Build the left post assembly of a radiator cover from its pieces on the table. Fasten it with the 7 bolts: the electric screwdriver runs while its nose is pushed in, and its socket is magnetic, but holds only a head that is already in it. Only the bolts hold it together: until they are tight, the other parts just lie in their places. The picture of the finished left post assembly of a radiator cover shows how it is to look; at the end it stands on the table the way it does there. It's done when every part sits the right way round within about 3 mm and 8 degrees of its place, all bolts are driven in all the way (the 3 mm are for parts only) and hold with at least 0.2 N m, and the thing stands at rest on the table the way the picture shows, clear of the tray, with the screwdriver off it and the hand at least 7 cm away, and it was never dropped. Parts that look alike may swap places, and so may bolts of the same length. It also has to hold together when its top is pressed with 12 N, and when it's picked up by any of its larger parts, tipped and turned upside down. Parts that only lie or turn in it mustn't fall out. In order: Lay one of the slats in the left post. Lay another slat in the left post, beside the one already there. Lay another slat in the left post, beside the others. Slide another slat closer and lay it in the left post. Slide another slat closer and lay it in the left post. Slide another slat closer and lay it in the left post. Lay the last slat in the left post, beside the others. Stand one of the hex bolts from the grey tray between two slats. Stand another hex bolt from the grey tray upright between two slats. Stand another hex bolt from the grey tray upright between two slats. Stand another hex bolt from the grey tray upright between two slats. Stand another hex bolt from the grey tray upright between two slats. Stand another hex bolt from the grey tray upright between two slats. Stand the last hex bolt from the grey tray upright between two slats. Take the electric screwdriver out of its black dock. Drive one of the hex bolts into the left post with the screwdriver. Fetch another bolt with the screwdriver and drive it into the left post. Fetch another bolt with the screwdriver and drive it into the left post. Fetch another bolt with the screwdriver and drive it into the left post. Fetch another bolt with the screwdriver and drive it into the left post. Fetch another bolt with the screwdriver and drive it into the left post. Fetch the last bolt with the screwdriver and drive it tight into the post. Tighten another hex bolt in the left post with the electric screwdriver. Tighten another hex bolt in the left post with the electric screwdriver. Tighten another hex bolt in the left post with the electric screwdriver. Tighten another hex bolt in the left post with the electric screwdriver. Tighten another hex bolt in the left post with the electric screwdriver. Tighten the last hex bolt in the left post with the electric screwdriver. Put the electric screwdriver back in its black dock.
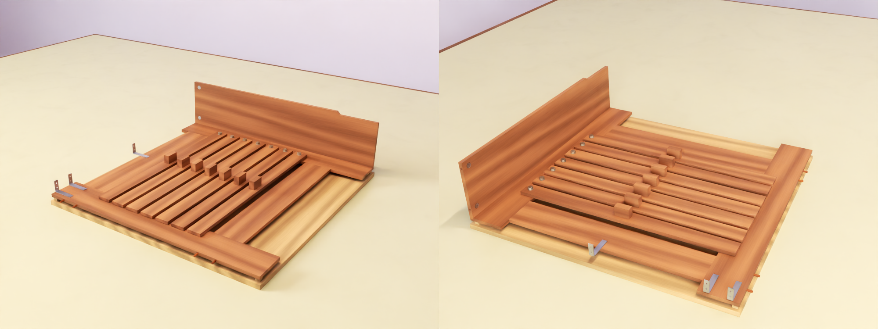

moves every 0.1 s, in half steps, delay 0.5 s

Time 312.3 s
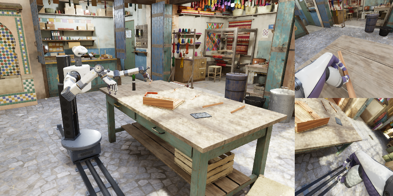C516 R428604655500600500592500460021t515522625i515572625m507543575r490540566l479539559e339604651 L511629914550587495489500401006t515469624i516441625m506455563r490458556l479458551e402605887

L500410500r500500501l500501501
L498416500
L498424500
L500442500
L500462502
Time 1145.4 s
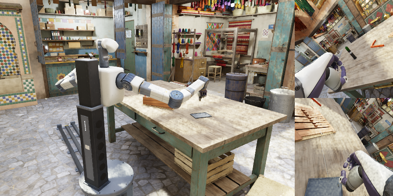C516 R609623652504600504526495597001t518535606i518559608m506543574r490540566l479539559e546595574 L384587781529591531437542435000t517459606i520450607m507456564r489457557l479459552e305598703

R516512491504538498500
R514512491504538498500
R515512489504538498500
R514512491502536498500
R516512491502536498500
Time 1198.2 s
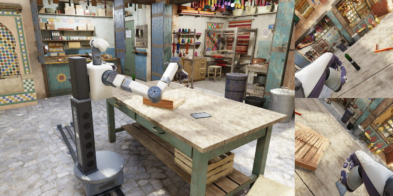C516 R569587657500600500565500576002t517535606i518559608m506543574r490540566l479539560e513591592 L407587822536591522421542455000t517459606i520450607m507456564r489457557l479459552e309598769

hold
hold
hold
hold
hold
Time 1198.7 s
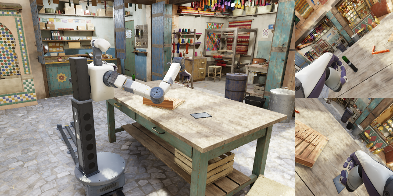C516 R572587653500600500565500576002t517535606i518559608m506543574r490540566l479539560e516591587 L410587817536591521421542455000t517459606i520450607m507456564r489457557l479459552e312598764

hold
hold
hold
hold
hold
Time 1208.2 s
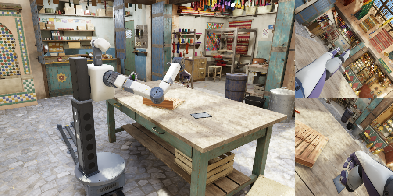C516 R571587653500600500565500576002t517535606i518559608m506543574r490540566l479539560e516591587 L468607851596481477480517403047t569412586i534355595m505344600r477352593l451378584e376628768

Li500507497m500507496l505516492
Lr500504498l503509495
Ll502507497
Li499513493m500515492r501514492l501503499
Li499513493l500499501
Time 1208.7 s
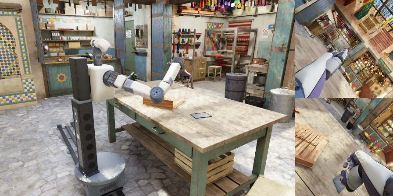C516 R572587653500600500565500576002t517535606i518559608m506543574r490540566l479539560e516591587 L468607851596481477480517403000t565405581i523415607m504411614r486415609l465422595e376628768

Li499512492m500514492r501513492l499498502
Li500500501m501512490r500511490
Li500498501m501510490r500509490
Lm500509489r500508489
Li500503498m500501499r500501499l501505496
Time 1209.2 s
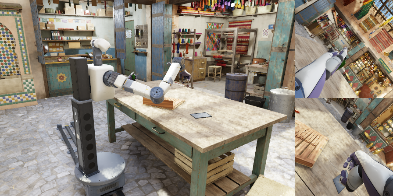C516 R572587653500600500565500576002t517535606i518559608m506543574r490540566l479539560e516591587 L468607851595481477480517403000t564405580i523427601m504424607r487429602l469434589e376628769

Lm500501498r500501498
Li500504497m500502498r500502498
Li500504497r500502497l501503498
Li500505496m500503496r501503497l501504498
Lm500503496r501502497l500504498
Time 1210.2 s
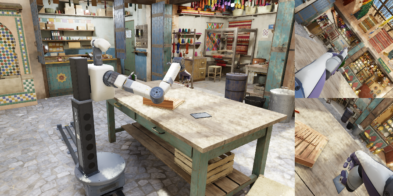C516 R572587653500600500565500576002t517535606i518559608m506543574r490540566l479539560e516591587 L468607852595481476480517404000t565405579i522435596m505441593r488444590l469438587e377628769

L502486504496498500500r500502497
L506472508494498498500i500503498m500502497
L508458510494498498500r500502498
L508452508496500500500i500503498m500502497r500502498l500501499
L506446506496500500500
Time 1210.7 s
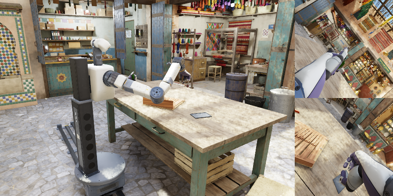C516 R572587653500600500565500576002t517535606i518559608m506543574r490540566l479539560e516591587 L468607851595481476480517404000t565405579i522438595m505443592r488446589l469439586e377628769

L504436504i499502497m500502497r500501498
L504428504i500502497r500501498l500501499
L504422504i500502497m500502497r500501498e483462527
L504424502i500502498r500501498
L504432502500500498500i500502497m500502497r500501498l501501499
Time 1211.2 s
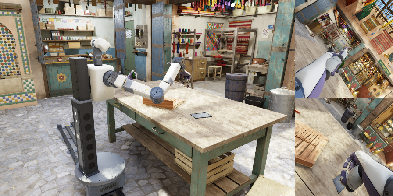C516 R572587653500600500565500576002t517535606i518559608m506543574r490540566l479539560e516591587 L470599854595478478480513403000t565405579i523441594m505446590r488449587l469441584e377625771

L504448500i500502497
L502464500i500502497m500502497r500501497
L500482500i500502497r500501497l500501499
L498492500i500502497m500502497
Li500502497m500502496r500501498l500501499
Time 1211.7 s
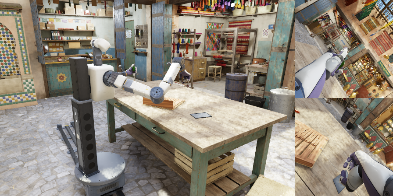C516 R571587653500600500565500576002t517535606i518559608m506543574r490540566l479539560e516591587 L470581855595478478480512403000t565405579i522442593m505448589r488451586l469441583e372616778

Li500502497l500501499
Li500502497r500501497
Li500502497r500501497l500501499
L500498500500502502500m500502496
Li500502497r500501497l500501499
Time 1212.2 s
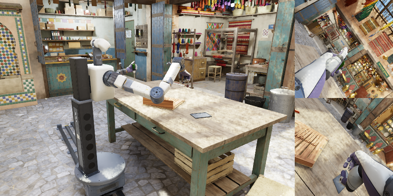C516 R572587653500600500565500576002t517535606i518559608m506543574r490540566l479539560e516591587 L471575855595477478481512403000t565405579i522444592m505450588r488453585l470443583e372613780

hold
Li500502497r500501497l500501499
Lr500501497
Li501502497
Lm500501496r500501497l500501499
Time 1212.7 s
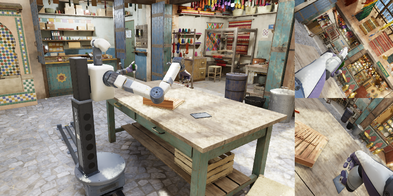C516 R572587653500600500565500576002t517535606i518559608m506543574r490540566l479539560e516591587 L471575855595477478480512403000t565405579i522445592m505451588r488454584l470444582e372613780

Li500502497
Lr500501497
Li500502497m500501496r500501497
Ll501501499
Lm500501496r500501497
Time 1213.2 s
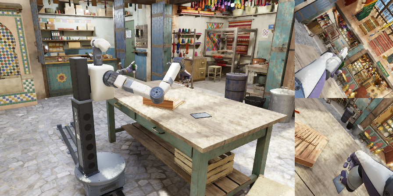C516 R572587653500600500565500576002t517535606i518559608m506543574r490540566l479539560e516591587 L471575855595477477480512403000t566405579i522446592m505452587r489455583l470445582e372612780

L500498498i500502497
Lm500501496r500501497l500501499
hold
Li500502497m500501496r500501497
Ll500501499
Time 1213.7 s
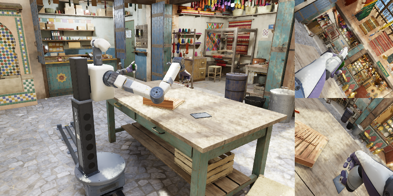C516 R572587653500600500565500576002t517535606i518559608m506543574r490540566l479539560e516591587 L471575855595477477480512403000t566405579i522447592m505453587r489456583l470446581e372612780

Li500502496
Lm500501496r500501497
Li500502496l500501499
hold
Lm500501495r500501496
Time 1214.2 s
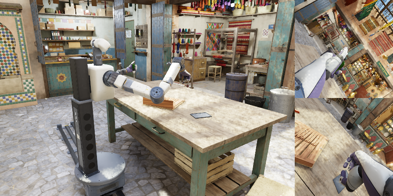C516 R572587653500600500565500576002t517535606i518559608m506543574r490540566l479539560e516591587 L471575855595477477480512403000t566405579i522448591m505454586r489457582l471447581e371612780

Li500502496l500501499
hold
hold
Li500502496m500501495l500501499
hold
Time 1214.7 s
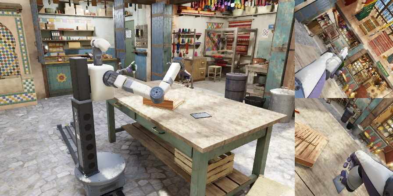C516 R572587653500600500565500576002t517535606i518559608m506543574r490540566l479539560e516591587 L471575855595477477480512403000t566405579i522449591m505455586r489458582l470448581e371612780

hold
Lr500501496
Li500502496
hold
Lm500501495l501501499
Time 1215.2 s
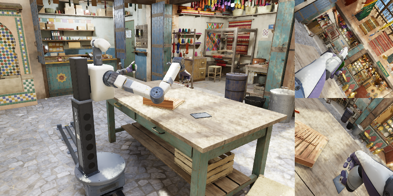C516 R572587653500600500565500576002t517535606i518559608m506543574r490540566l479539560e516591587 L471575855595477477480512403000t566405579i522450591m505456585r489458581l470449581e371612780

hold
hold
Li500502496l500501498
Lr500501496
hold
Lm500501495
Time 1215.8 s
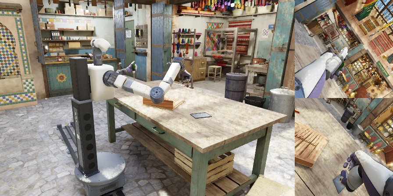C516 R572587653500600500565500576002t517535606i518559608m506543574r490540566l479539560e516591587 L471575855595477477480512403000t566405579i522450590m505456585r489459581l471449580e371612780

hold
Li500502496
hold
Ll500501499
hold
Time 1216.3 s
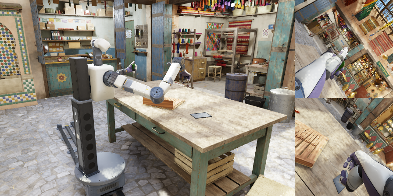C516 R572587653500600500565500576002t517535606i518559608m506543574r490540566l479539560e516591587 L471575855595477477480512403000t566405579i522451590m505457584r489460580l471450580e371612780

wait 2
Ll500501498
B500496497
B498486487
B496472473
B495458461
B495447452
B496442448
B498443448
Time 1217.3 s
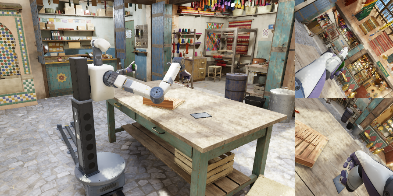C516 R572587652500600500565500576002t517535606i518559608m506543574r490540566l479539560e516591586 L471575855595477477480512403000t566405579i522452590m505457584r489460580l471451580e372612780

B501448452
B502458461
B502471473
B502486487
hold
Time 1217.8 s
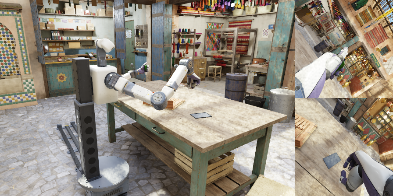C516 R582587606500600500576500565002t517535606i518559608m506543574r490540566l479539560e517591549 L513575821590477463465512407000t566405579i522452590m505458584r489460580l471451580e403612762

hold
hold
hold
hold
hold
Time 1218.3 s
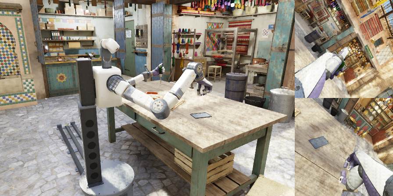C516 R588588565500600501583500555002t517535606i518559608m506543574r490540566l479539560e516591518 L547574787585477452454512412000t566405579i522452590m505458584r489460580l471451580e431613744

hold
hold
hold
hold
hold
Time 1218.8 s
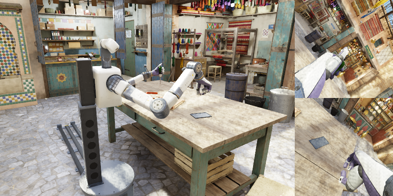C516 R588587567500600500583500555002t517535606i518559608m506543574r490540566l479539560e516591519 L546575789585477453454512412000t566405579i522452590m505458584r489460580l471451580e430612744

hold
hold
hold
hold
L502498492
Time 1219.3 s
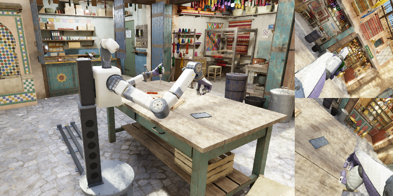C516 R588587567500600500583500555002t517535606i518559608m506543574r490540566l479539560e516591519 L546575789585477453454512412000t566405579i522452590m505458584r489460580l471451580e430612744

L511496475500496500500
L524492451502494502500
L538488428502492502500
L544484412502490500500
L545486404500488500500e486438537
L543488404500488500500e498426536
L542494408500488504500
L544492408502488502500
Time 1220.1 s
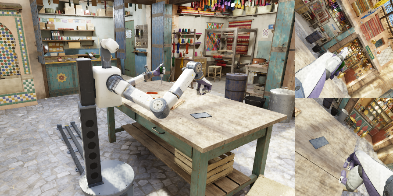C516 R588587567500600500583500555002t517535606i518559608m506543574r490540566l479539560e516591519 L549574782586478455457512411000t566405579i522452590m505458584r489461580l471451580e429613744

L549492406502488502500i500502496
L551488402502488502500
L549486402502488502500
L545488406502488502500t498499501m500501495
L540490416502490502500
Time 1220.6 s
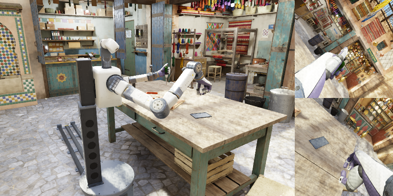C516 R588587567500600500583500555002t517535606i518559608m506543574r490540566l479539560e517591519 L561571758590477464466512407000t566405579i522452590m505458584r489461580l471451580e428600751

L533490432500492500500r500500496
L524492453500494500500
L516496469
L507496486r500500496
hold
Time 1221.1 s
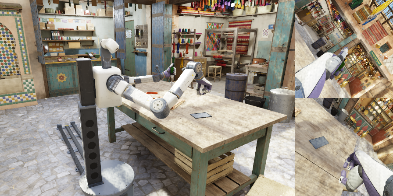C516 R588587567500600500583500555002t517535606i518559608m506543574r490540566l479539560e517591519 L573569734594478474476513404000t567406579i522452589m505458584r489461580l471451580e444598745

hold
hold
hold
L500498498500498502500
Le502494502
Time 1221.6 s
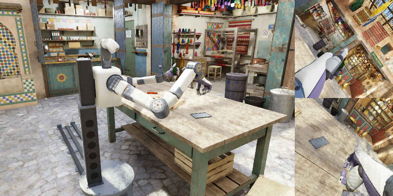C516 R588587567500600500583500555002t517535606i518559608m506543574r490540566l479539560e517591519 L578567725595478477480513403000t568406579i522452589m505458583r489461579l471451580e453599739

Le502474510
Le499454518
Le499444518
Le501444516
Le501444514
L500500500e504444510
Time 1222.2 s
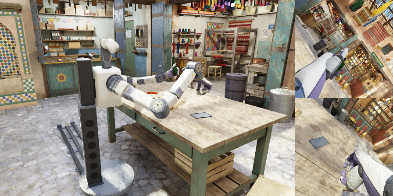C516 R588587567500600500583500555002t517535606i518559608m506543574r490540566l479539560e517592519 L578567725595478478480513403000t568406579i522452589m505458583r489461579l471451580e454599739

Le504454506
Lm500500495
hold
Lr500500496
hold
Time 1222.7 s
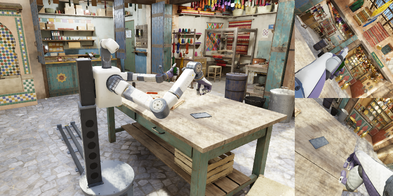C516 R588587567500600500583500555002t517535606i518559608m506543574r490540566l479539560e516591519 L578567725595478478480513403000t568406579i522452589m505458583r489461579l471451579e454587743

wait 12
R500500502
R497504518502498502500 L500502500
R494510538504496504500 L500508500
R491518564508492506500 L500514500
R488522584510490508500 L500518500
R486526593510488510500 L500522502
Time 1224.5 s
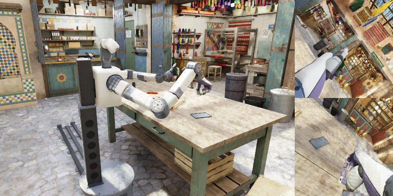C516 R588587567500600500583500555002t517535606i518559608m506543574r490540566l479539560e516591519 L578567725595478478480513403000t568406579i522452589m505458583r489461579l471451579e454581744

R483526595510488510500 L500526502
R483526597512488511500 L500530502502502500500e500510498
R483526597512488511500 L500532500
R483526597510488510500 L498534500
R483526597510488510500 L498538498
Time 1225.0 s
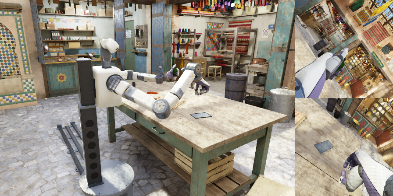C516 R586590579495600505580501559002t517535606i518559608m506543574r490540566l479539560e520594524 L578570725595478478480513403000t568406579i522452589m505458583r489461579l471451579e454583743

R485526597512488511500 L500536498
R485528597512488511500 L502536498
R483528597512488511500 L500532500e502510496
R483528597510488510500 L498530502
R483526597512488511500 L498526500
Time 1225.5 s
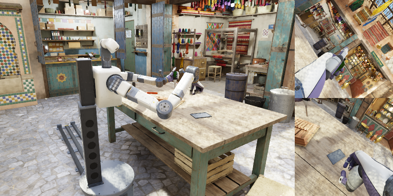C516 R581597605485598512573503568002t517535606i518559608m506543574r490540566l479539560e525600538 L578578725595478477479513403000t568406579i522452589m505458583r489461579l471451579e454586743

R483526597512488511500 L498524500
R483526595512488511500 L500520500
R485528597510488510500 L500522498
R487530598510488510500 L500520498
R488532594510490508500 L500516500
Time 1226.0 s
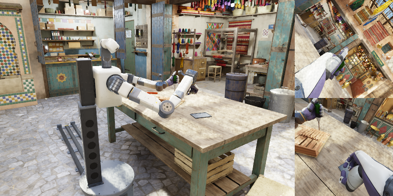C516 R577604631473595519565503576002t517535606i518559608m506543574r490540566l479539560e528605554 L578587725595478477479513403000t568406579i522452589m505458583r489461579l471451579e455591741

R490538576510492506500 L500512500
R492542550508494504500 L500510500
R495540526 L500508500
R498532508 L500506500
R498520500 L498504500
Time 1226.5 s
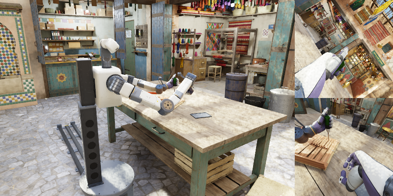C516 R573611656461589523555502583002t517535606i518559608m506543574r490540566l479539560e529608573 L578594725595478477479513403000t568406579i522452589m505458583r489461579l471451579e455594740

hold
hold
hold
hold
hold
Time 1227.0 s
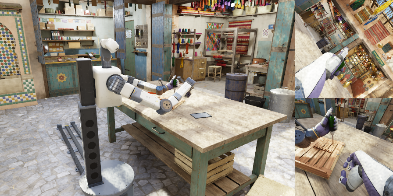C516 R571621668457587526551500586002t517535606i518559608m506543574r490540566l479539560e527611581 L578597725595478477479513403000t568406579i522452589m505458583r489461579l471451579e455596739

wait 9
L500498498
Le502494500
hold
hold
R500500500
hold
hold
hold
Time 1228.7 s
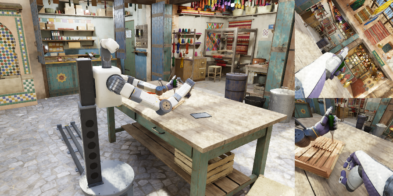C516 R571622668457587526552500586002t517535606i518559608m506543574r490540566l479539560e526611581 L578597725595478477479513403000t568406579i522452589m505458583r489461579l471451579e455595739

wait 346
L500500502
L500508506
L502516510
L502516508
L502512504
L500508500
L500506498
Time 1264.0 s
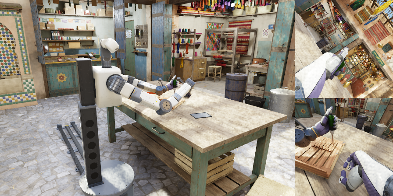C516 R571622668457587526552500586002t517535606i518559608m506543574r490540566l479539560e526611581 L578597725595478477479513403000t568406579i522452589m505458583r489461579l471451579e455595739

hold
hold
hold
Li500502496
hold
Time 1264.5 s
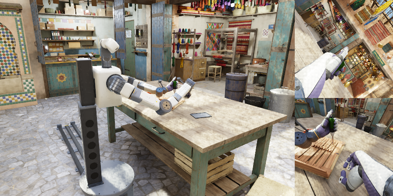C516 R571622668457587526552500586002t517535606i518559608m506543574r490540566l479539560e526611581 L579601727595478477479513403000t568406579i522452589m505458583r489461579l471451579e455597739

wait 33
L498500498
hold
hold
hold
hold
hold
L500498500
hold
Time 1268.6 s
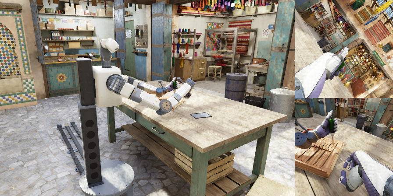C516 R571622668457587526552500586002t517535606i518559608m506543574r490540566l479539560e526611581 L578601727595478477479513403000t568406579i522453589m505459583r489461579l471451579e455597738

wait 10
L500502500
L500510500
L500512500
L502512500l500501499
L502512500
hold
L500506500l500501498
L498500502r500500496
L498496502e500494504
hold
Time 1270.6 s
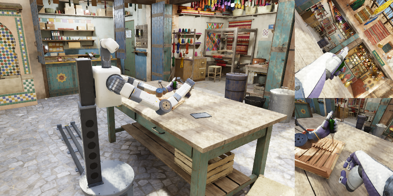C516 R571622668457587526552500586002t517535606i518559608m506543574r490540566l479539560e526611581 L579602727595478477479514403000t568406579i522453589m505459583r489461579l471452579e455598738

Lm500500495
Lr500500496
hold
hold
hold
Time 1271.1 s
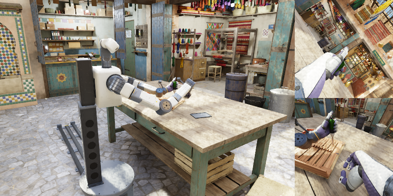C516 R571622668457587526552500586002t517535606i518559608m506543574r490540566l479539560e526611581 L579602727595479477479513403000t568406579i522453589m505459583r489462579l471452579e455598738

hold
hold
hold
L500496500
L500486500
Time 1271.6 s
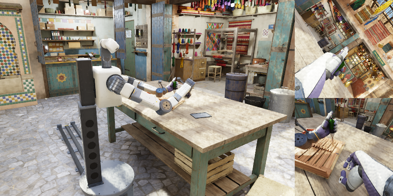C516 R571622668457587526552500586002t517535606i518559608m506543574r490540566l479539560e527611581 L578602727595478477479513403000t568406579i522453589m505459583r489462579l471452579e455597738

L500474500m500500495
L498460498
L494454492e497476512
L483454471r500500496
L473466445
